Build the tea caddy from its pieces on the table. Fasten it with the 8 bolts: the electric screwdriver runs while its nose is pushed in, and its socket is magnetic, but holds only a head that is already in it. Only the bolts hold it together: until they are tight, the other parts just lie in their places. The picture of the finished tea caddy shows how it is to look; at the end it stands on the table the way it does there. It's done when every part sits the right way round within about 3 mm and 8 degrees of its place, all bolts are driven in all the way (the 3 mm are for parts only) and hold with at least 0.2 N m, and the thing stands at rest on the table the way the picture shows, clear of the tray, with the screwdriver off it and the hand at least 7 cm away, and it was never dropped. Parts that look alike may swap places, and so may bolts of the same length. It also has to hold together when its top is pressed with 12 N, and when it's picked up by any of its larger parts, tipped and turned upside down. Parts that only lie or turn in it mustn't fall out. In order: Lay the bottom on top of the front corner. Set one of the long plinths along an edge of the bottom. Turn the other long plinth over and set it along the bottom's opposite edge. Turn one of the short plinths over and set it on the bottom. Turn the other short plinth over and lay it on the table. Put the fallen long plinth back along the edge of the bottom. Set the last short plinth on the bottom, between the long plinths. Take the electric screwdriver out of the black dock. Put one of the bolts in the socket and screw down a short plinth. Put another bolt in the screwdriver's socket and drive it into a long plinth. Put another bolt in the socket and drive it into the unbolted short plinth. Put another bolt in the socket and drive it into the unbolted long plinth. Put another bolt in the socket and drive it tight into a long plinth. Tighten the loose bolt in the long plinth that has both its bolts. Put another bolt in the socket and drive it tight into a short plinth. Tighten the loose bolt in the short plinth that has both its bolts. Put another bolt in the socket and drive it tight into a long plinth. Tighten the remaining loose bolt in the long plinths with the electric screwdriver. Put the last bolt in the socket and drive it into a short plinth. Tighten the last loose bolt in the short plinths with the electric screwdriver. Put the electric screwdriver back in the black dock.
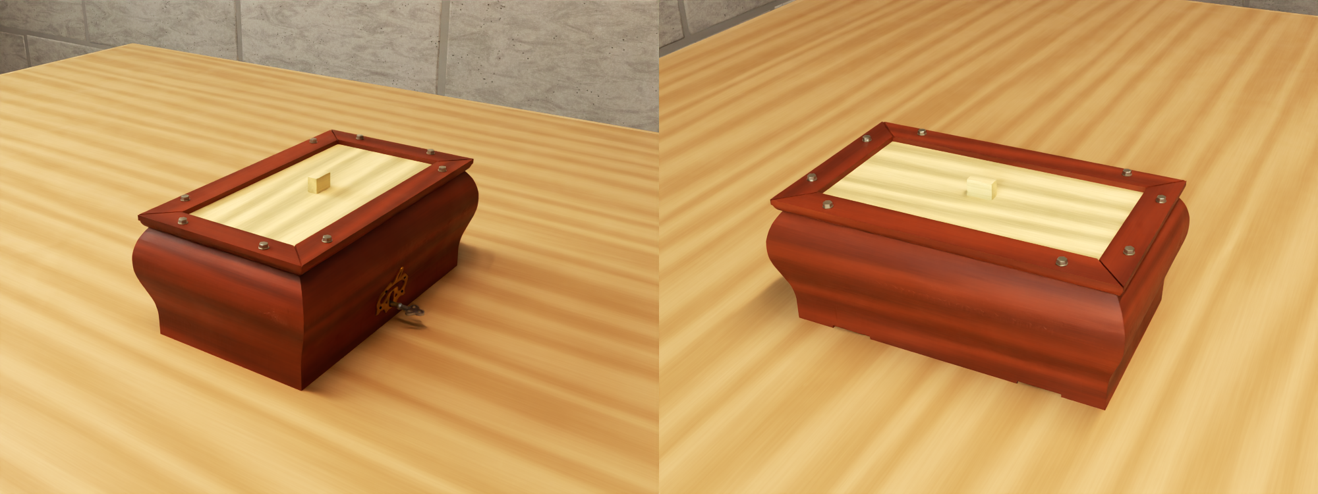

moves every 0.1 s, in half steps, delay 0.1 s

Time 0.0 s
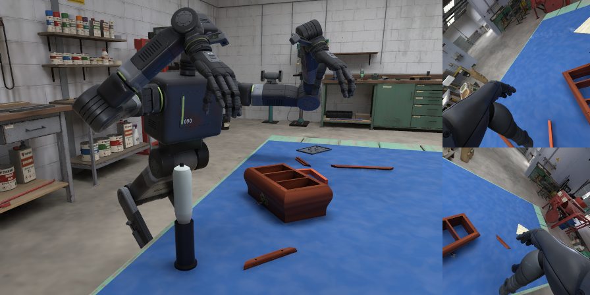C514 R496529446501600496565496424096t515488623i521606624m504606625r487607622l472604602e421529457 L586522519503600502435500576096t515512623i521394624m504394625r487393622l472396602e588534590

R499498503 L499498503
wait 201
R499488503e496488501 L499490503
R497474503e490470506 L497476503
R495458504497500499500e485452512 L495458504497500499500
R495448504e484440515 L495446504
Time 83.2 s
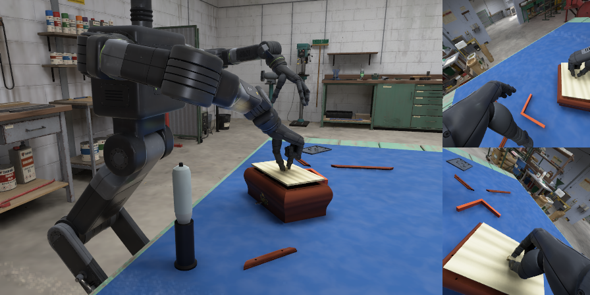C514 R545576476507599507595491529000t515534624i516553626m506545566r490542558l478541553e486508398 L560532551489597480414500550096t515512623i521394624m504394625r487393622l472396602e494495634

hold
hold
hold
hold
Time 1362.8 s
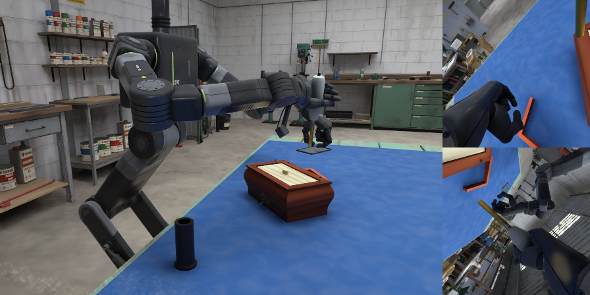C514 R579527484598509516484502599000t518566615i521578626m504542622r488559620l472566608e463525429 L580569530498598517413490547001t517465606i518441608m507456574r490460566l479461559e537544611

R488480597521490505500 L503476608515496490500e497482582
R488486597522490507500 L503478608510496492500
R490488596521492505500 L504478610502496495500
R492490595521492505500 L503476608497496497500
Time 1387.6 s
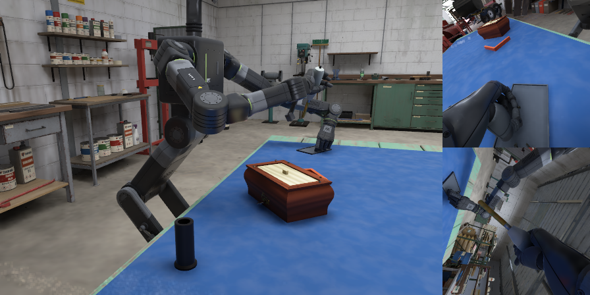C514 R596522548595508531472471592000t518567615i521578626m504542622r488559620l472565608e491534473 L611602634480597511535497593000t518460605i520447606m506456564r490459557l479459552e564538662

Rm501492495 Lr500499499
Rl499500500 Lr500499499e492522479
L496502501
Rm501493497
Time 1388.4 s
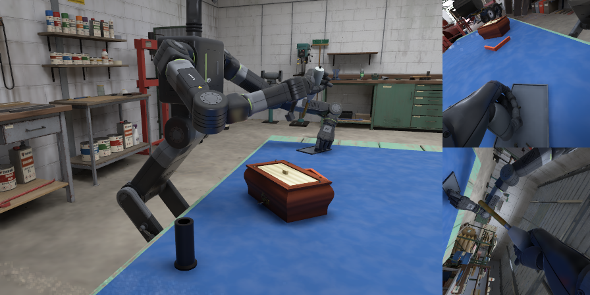C514 R596522548595508531472471592000t518567615i521578626m504543622r488559620l472565608e491534473 L611602634480597511535497593000t518460605i520447606m506455563r490457556l478458551e563541660

hold
Rm501493497
hold
hold
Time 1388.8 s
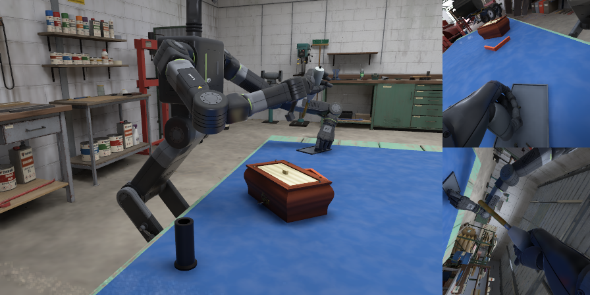C514 R596522548595508531472471592000t518567615i521578626m504542622r488559620l472565608e491534473 L611602634480597511535497593000t518460605i520447606m506455563r490457556l478458551e563541660

Rm501492495
hold
hold
Rm501493497
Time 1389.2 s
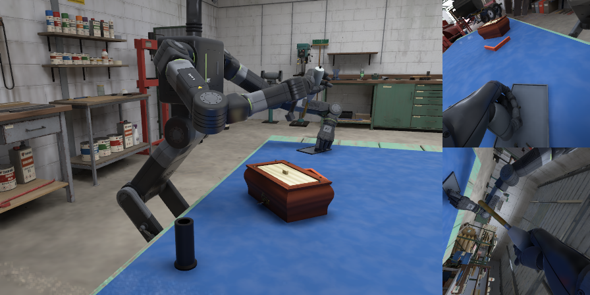C514 R596522548595508531472471592000t518567615i521578626m505542621r488559620l472565608e491534473 L611602634480597511535497593000t518460605i520447606m506455563r490457556l478458551e563541660

hold
hold
Rm501492495
hold
hold
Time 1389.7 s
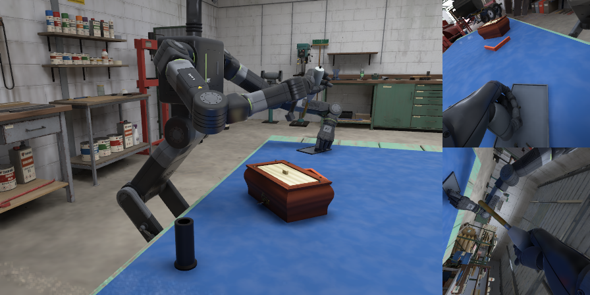C514 R596522548595508531472471592000t518567615i521578626m505542621r488559620l472565608e491534473 L611602634480597511535497593000t518460605i520447606m506455563r490457556l478458551e563541660

Rm501493497
hold
hold
Rm501492495
hold
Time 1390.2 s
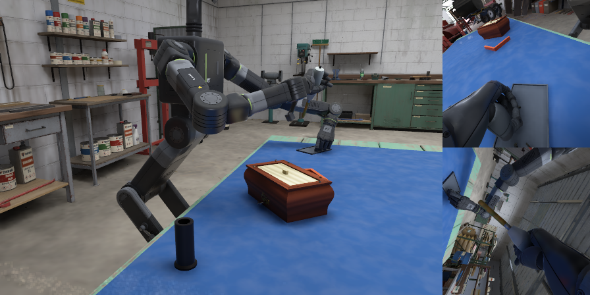C514 R596522548595508531472471592000t518567615i521578626m504542622r488559620l472565608e491534473 L611602634480597511535497593000t518460605i520447606m506455563r490457556l478458551e563541660

Rl499500500
Rm501493497
hold
Rl501499500
Rm501492495
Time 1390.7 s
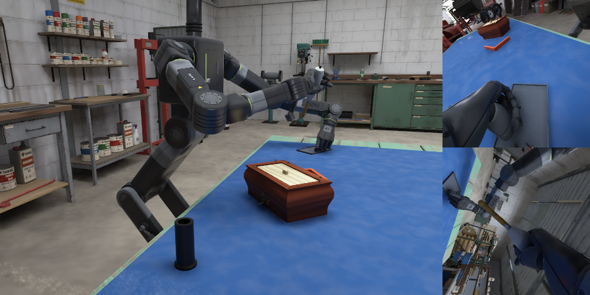C514 R596522548595508531472471592000t518567615i521578626m504542622r488559620l471565608e491534473 L611602634480597511535497593000t518460605i520447606m506455563r490457556l478458551e563541660

L496500500t501493497i501506497m500500501r500500501
L496496500t502488493i502511493l500500501
Rm501493497 L496488500t502485490i502514490
L496476501t502484490i503515490r500500499l500500499e494506507
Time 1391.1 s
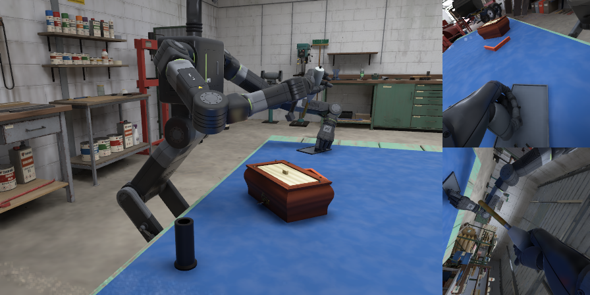C514 R596522548595508531472471592000t518567615i521578626m505542621r488559620l472564608e491534473 L611601634480597511535497593000t518459605i519446607m506455564r490457557l478458552e562541660

L496466501m500500499l500500499
Rm501492495 L496462501
L498466501
L498480501
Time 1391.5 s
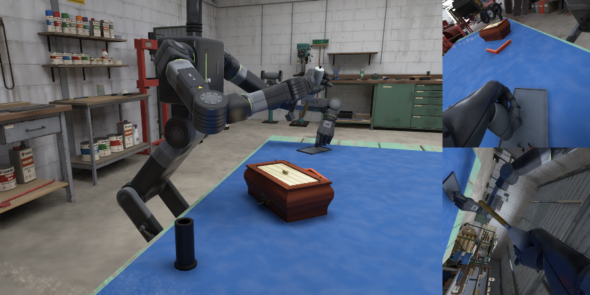C514 R596522548595508531472471592000t518567615i521578626m505542621r488559620l472564608e491534473 L611594635480597511535497593000t518459605i519447607m506455563r490457556l478458551e561542663

Rm501493497 L498492501
hold
hold
Rm501492495
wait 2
Rm501493497
hold
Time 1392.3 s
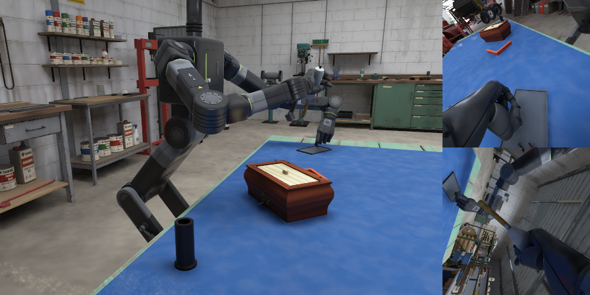C514 R596522548595508531472471592000t518567615i521578626m504542622r488559620l472564608e491534473 L611594635480597511535497593000t518459605i519447607m506455563r490457556l478458551e561541663

Li503516489
Rm501492495
Rt502518488
Li503515488
Rm501493497
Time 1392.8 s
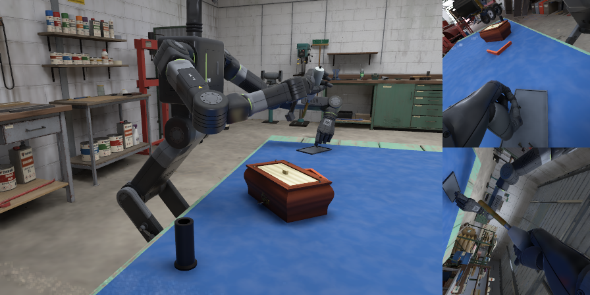C514 R596522548595508531472471592000t518566615i521578626m505542621r488559620l472564608e491534473 L611594635480597511535497593000t518459606i520447607m506455563r490457556l478458551e561541663

hold
hold
Rm501492495
hold
hold
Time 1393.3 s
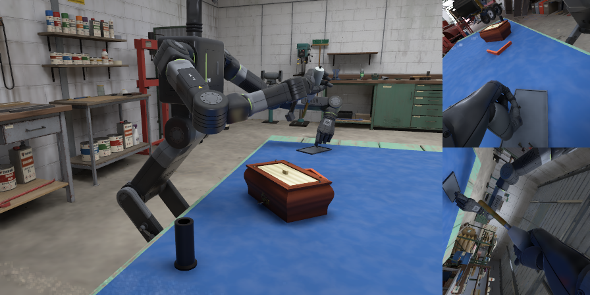C514 R596522548595508531472471592000t518566615i521578626m505542621r488559620l472564608e491534473 L611594635480597511535497593000t518459606i519447607m506455563r490457556l478458551e561541663

Rm501493497
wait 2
Rm501492495
Rt501519488
hold
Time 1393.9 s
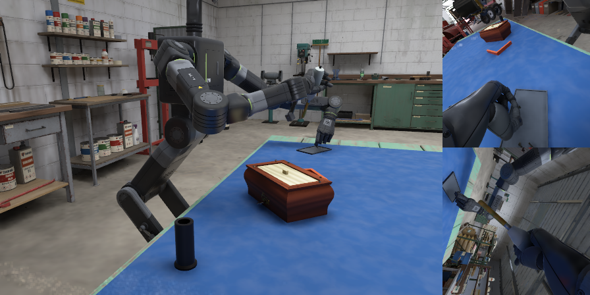C514 R596522548595508531472471592000t518565616i521578626m505542621r488559620l472564608e491534473 L611594635480597511535497593000t518459606i519447607m506455563r490457556l478458551e561541663

Rm501493497
Rt501521486
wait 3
Rm501492495
hold
L497496497500496500500
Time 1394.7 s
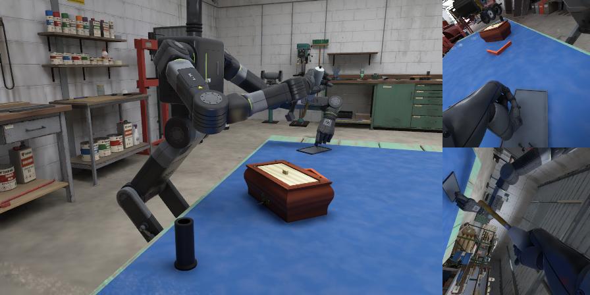C514 R596522548595508531472471592000t518565616i521578626m505542622r488559620l472564608e491534473 L611594635480597511535497593000t518459606i519447607m506455563r490457556l478458551e561541663

Rm501493497 L496492495500490500500
L495490491499480498500
L491486488497470499500
L487484483498464501500
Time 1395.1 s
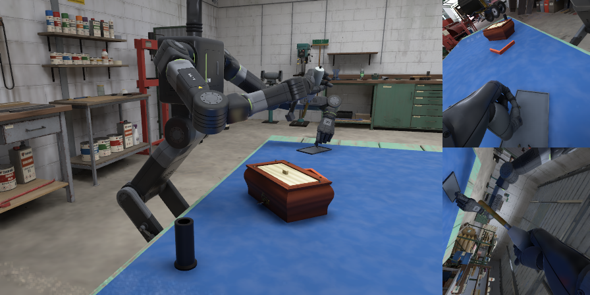C514 R596522548595508531472471592000t517565616i520578626m504543622r488559620l472564608e491534473 L611593633479597509526497596000t518459606i519447607m506455563r490457556l478458551e558544667

Rm501492495 L487482483498462501500i504516488
L487482483497462499500
L487482483497462499500
Rm501493497 L485482484498464501500
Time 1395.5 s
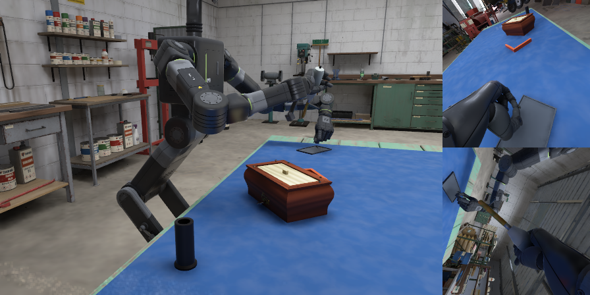C514 R596522548595508531472471592000t518565616i521578626m505542622r488559620l472564608e491534473 L608590629478598502500498600000t518459606i519447607m506455563r490457556l478458551e550550673

L486482486498462501500
L488482485497462499500t502484490
Rt502520486m501492495 L487482483496462500500
L485484484494464502500
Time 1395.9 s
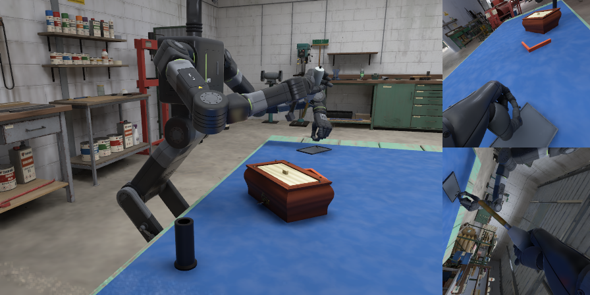C514 R596522548595508531472471592000t517565616i520578626m504543622r488559620l472564608e491534473 L606586626479598494473500596000t518459606i519447607m506455563r490457556l478458551e542554677

L486486486494464507500i504516487
Rm501493497 L485486484493466509500
Rt501518488 L485486482493466509500
Rm501493496 L483486483491466510500
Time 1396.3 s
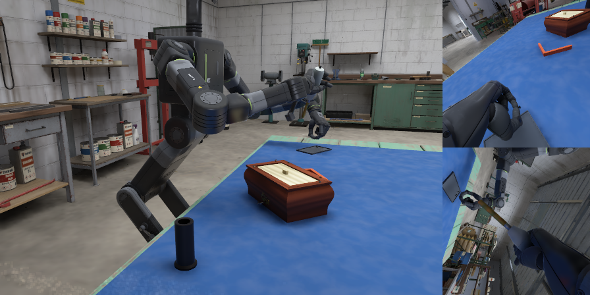C514 R596522548595508531472471592000t518567615i521578626m504542622r488559620l472564608e491534473 L604584622477596484450502587000t518459606i519447607m506455563r490457556l478458551e536557679

Rm501491495 L484486485491464510500
L485486484491464510500
Rm501493496 L485488484491466510500
Rm501493496 L485486482489466511500
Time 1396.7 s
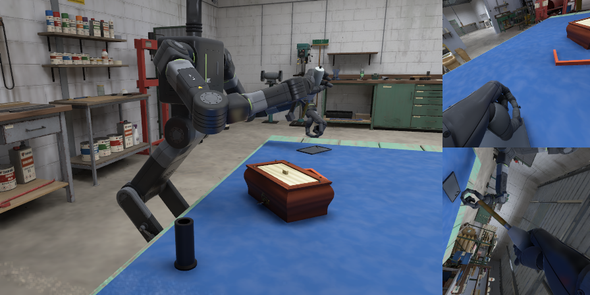C514 R596522548595508531472471592000t518566615i521578626m505542622r488559620l472564608e491534473 L602581619476593472430503571000t518459606i519447607m506455563r490457556l478458551e529561680

L485486482489466511500
L485486482489466511500
Rm501493496 L485488484486468509500
L485488482482470509500
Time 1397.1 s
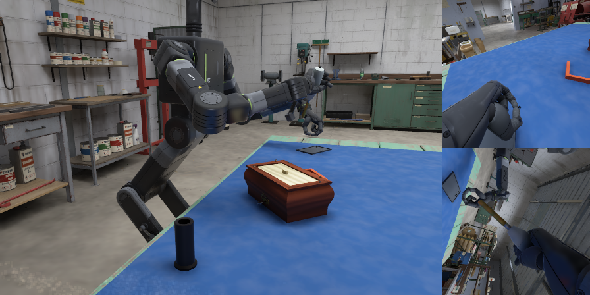C514 R596522548595508531472471592000t518566615i521578626m504542621r488559620l472564608e491534473 L599579615477589460415502552000t518459606i519447607m506455563r490457556l478458551e522565678

L484490480479470508500
R500500506m501494497 L485490482479470506500
R503504514 L485490484479470506500
R508512531 L485492482477472507500
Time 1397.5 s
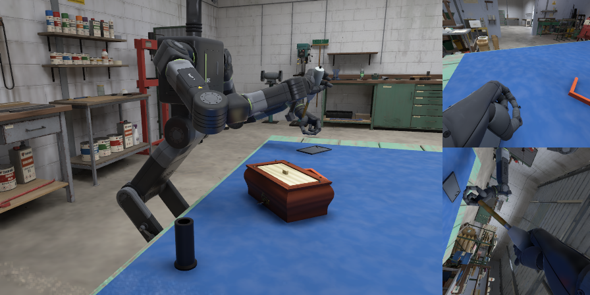C514 R596523549595508531472471592000t518566615i521578626m504542621r488559620l472564608e492534474 L597576611483580443405503532000t518459606i519447607m506455563r490457556l478458551e513570674

R514520548m501493496 L483492483477472507500
R521524560m501492496 L481494484479472506500
R525524565m501493496 L480492482476472505500
R526526567m501494497 L481494479474474504500
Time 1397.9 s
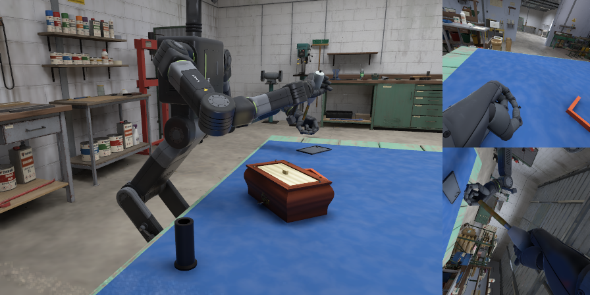C514 R600527559595507531472471592000t518566615i521578626m505542621r488559620l472564608e499537480 L594575608493569428401502512000t518459606i519447607m506455563r490457556l478458551e502574667

R524530563 L481496477472476500500
R520530559501500502500 L478500476471478498500e435506469
R520526557m501493496 L475498473470478499500e434500485
R516518547m501492496 L475498473470478499500e439496491
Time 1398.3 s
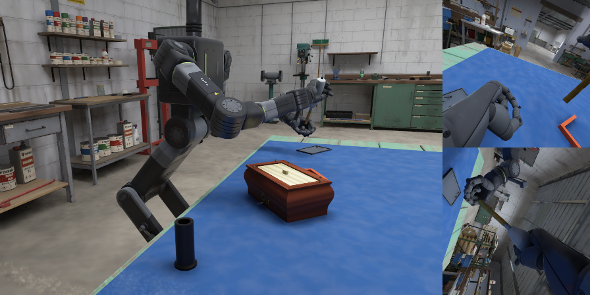C514 R605534572595507532472471591000t518566615i521578626m504542621r488559620l472564608e505542490 L591574604506554416400502495000t518459606i519447607m506455563r490457556l478458551e489576660

R510512532m501493496 L477498474471478496500e443494490
R504504516m501494497 L482490475475482497500e458496490
L488478475482488498500e478498493
L496472478489494500500e496500495
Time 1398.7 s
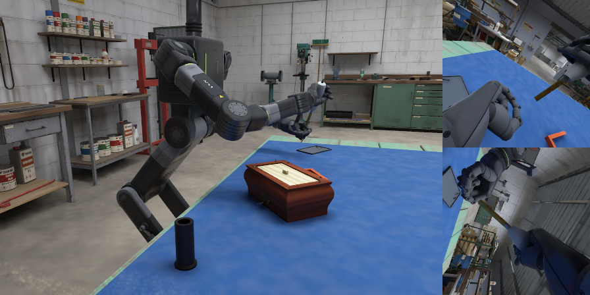C514 R608536578595507531472471591000t518566615i521578626m504542621r488559620l472564608e508543494 L587573599519537409402502480000t518459606i519447607m506455563r490457556l478458551e480575658

R499496498m501493496 L501474485e506500498
Rm501492496 L502482493
Rm501493496
Rm501494497 L500496500t501485490
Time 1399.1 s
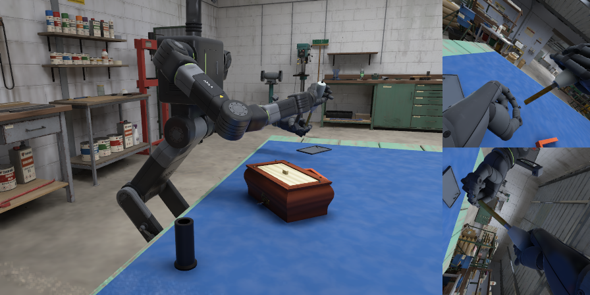C514 R608536578595508532472471591000t518566615i521578626m505542622r488559620l472564608e508543494 L587569596520534408402501479000t518459606i519447607m506455563r490457556l478458551e481575658

hold
hold
Rm501492496
hold
